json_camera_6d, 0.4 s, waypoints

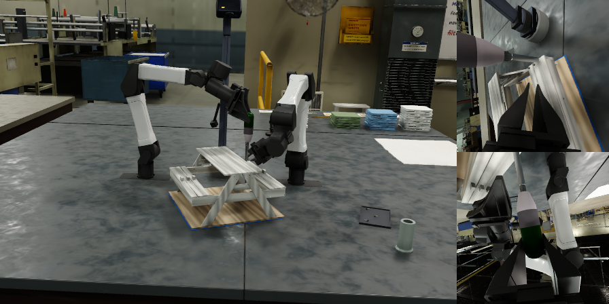R 74 -118 1647, 86 50 -14, 29 -23 93, 35. L 85 19 1627, -70 47 55, 56 83 0, 14. Camera 589, 3 -96 -27
{"right": {"position": [0.074, -0.118, 1.647], "rotation": [-0.430, 0.835, 0.344, 0.288, -0.235, 0.929], "gripper": 0.035}, "left": {"position": [0.085, 0.019, 1.627], "rotation": [0.454, -0.303, 0.838, 0.556, 0.831, -0.001], "gripper": 0.014}}

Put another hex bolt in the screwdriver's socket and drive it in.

{"right": {"position": [0.076, -0.116, 1.648], "rotation": [-0.430, 0.833, 0.349, 0.290, -0.239, 0.927], "gripper": 0.025}, "left": {"position": [0.085, 0.018, 1.627], "rotation": [0.451, -0.304, 0.839, 0.557, 0.830, 0.001], "gripper": 0.014}}
